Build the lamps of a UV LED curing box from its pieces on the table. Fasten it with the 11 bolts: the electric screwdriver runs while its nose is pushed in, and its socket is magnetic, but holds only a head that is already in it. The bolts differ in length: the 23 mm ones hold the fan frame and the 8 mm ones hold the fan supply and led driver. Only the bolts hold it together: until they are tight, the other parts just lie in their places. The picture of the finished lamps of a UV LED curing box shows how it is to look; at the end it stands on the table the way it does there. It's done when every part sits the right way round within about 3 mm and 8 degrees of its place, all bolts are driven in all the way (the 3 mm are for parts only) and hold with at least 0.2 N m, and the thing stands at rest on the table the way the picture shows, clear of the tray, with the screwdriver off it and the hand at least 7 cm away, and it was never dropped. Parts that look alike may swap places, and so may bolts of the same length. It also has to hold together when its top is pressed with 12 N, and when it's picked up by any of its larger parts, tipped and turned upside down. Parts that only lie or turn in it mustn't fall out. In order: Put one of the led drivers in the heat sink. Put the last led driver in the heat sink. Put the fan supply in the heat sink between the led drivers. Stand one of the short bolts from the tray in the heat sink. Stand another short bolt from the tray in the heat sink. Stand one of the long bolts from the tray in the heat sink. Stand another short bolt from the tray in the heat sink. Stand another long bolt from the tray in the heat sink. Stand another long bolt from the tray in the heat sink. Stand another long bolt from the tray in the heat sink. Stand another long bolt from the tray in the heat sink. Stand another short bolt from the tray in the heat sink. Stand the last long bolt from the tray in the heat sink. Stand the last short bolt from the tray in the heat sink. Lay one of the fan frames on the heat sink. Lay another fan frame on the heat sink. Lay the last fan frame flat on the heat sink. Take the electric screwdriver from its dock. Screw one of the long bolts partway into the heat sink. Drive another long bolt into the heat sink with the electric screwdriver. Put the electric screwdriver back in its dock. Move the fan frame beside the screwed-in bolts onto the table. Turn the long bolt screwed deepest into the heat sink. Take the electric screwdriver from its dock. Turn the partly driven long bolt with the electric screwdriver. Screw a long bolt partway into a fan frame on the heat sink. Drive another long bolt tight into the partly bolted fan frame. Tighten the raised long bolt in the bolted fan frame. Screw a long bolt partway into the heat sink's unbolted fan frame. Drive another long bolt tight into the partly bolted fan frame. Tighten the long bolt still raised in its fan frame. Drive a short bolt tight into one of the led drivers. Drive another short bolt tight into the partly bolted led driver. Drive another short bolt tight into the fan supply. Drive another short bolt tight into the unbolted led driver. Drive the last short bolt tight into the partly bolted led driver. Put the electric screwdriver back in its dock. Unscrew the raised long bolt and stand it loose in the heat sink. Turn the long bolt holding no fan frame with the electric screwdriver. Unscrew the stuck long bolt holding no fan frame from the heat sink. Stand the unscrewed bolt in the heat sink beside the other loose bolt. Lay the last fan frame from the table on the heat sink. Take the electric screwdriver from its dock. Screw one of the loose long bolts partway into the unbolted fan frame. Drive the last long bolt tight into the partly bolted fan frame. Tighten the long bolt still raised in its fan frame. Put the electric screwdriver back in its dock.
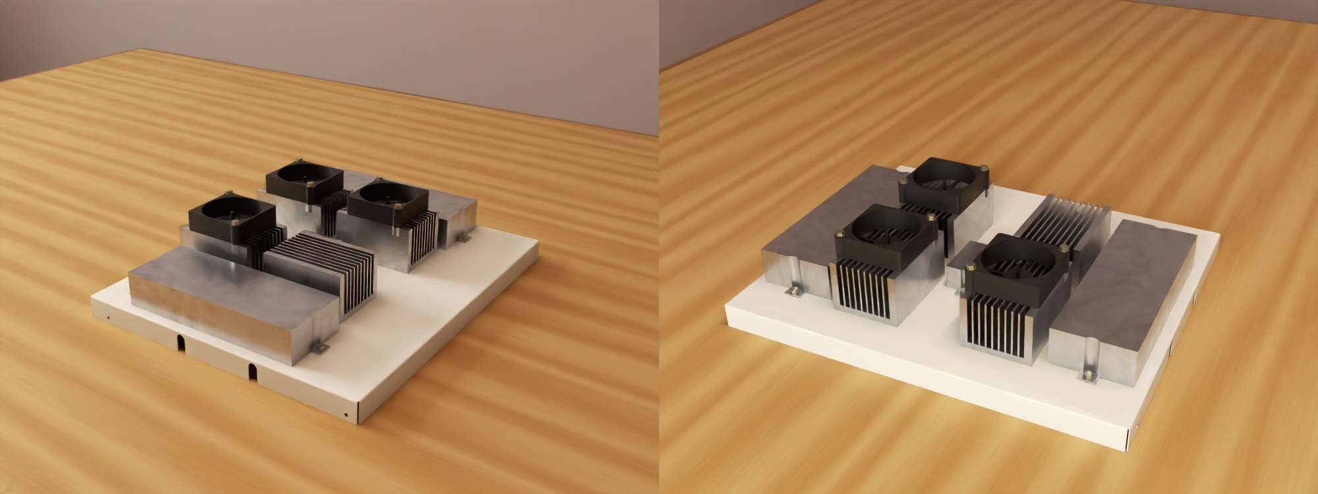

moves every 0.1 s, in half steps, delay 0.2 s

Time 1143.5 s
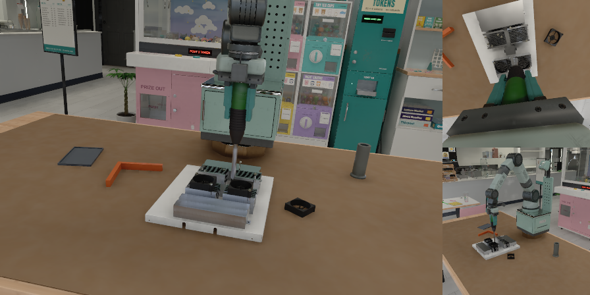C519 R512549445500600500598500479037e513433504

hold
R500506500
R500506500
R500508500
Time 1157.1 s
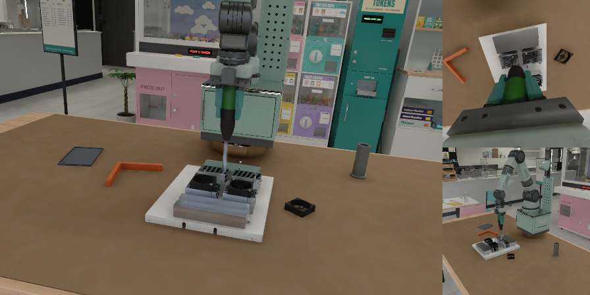C519 R507554468500600500598500480037e510428513

hold
hold
hold
hold
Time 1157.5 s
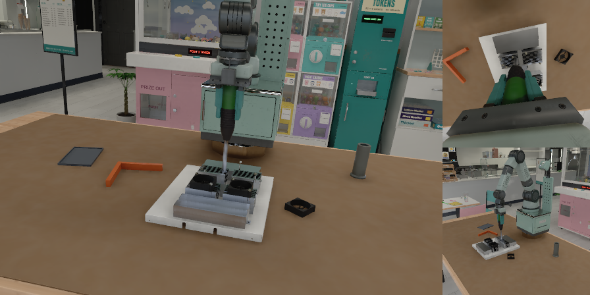C519 R507554468500600500598500480037e510428513

hold
hold
hold
hold
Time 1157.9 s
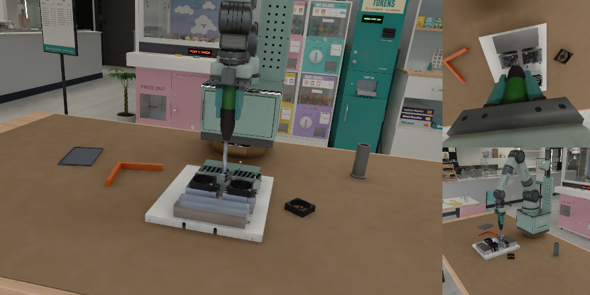C519 R507554468500600500598500480037e510428513

R498496501
R498476501
R494458487
R485442464
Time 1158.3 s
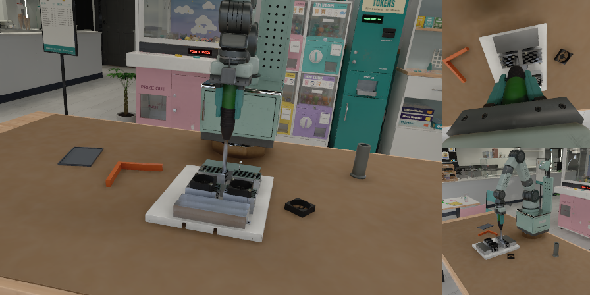C519 R507553468500600501598500480037e511427515

R469442441
R454456422
R443474413
R435488409
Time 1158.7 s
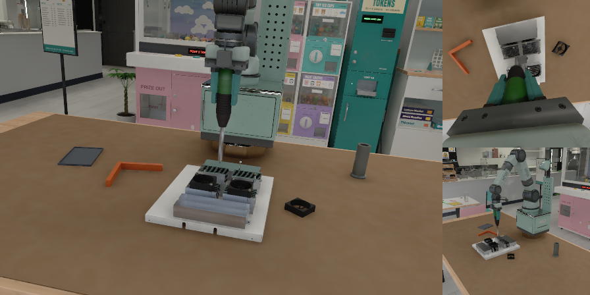C519 R501542457500600501598500480037e509427515

R432500411
R431510416
R435524426
R449540443
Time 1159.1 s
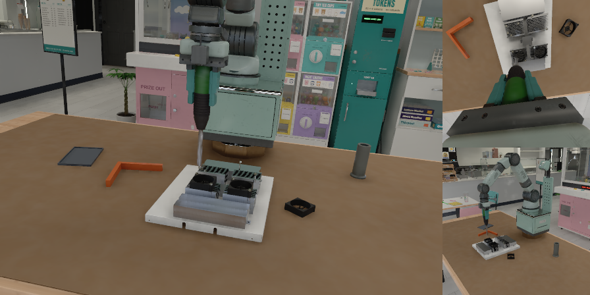C519 R487542439500600501598500479037e502435503

R464548462
R481546479
R493534493
R499518498
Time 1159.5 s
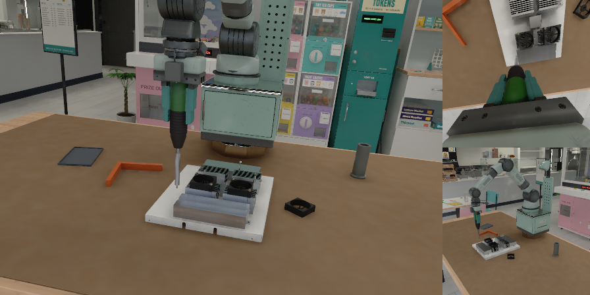C519 R479551430500600501598500479037e497444493

R502508499
R502506499
R502506499
R500504500
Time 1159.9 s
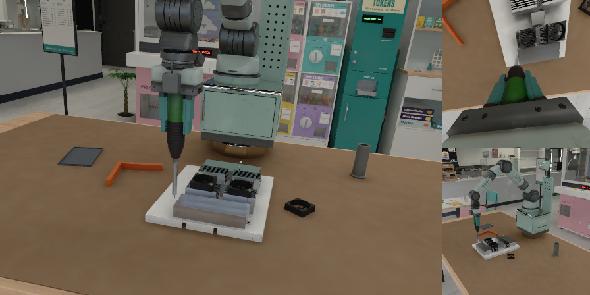C519 R479554430500600500598500480037e497446491

hold
hold
hold
R502498499
hold
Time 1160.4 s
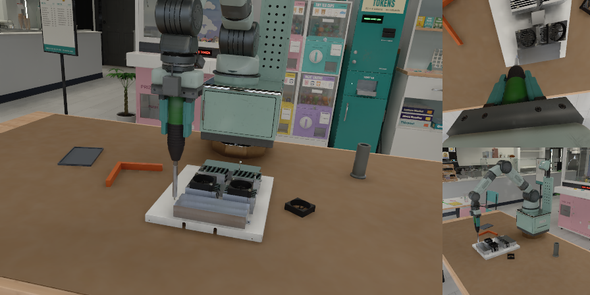C519 R479555430500600500598500480037e497446491

R500498500
hold
hold
hold
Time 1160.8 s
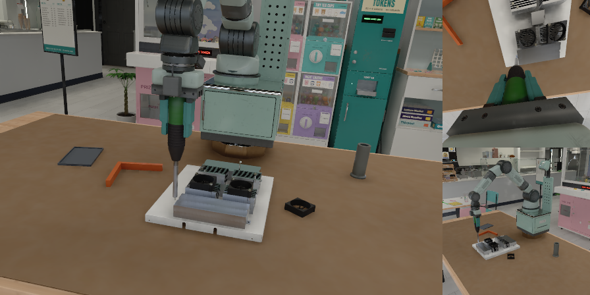C519 R479555430500600500598500480037e497446491

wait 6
R500502500
R503506501
R501510502
R500510500
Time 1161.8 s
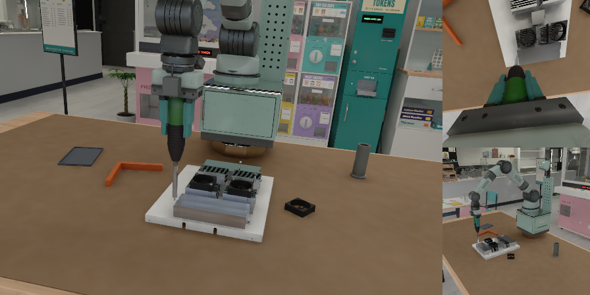C519 R479556430500600500598500480037e497446491

R500508500
R502506499
R500508500
R500510500
